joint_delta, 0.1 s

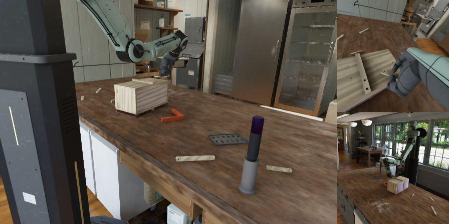R joints 22 32 73 35 -91 -35, 683 -87 190, -20 26 -95, 90 42 -8, 3, tips 23 39 129, 24 69 131, 8 54 76, -13 52 67. Torso joints 730. Base. Camera -569 -557 425, 90 30 -32, 32 -95 2

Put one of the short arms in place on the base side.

R498497504500500502497t501504498i501496498m500500500r500500500
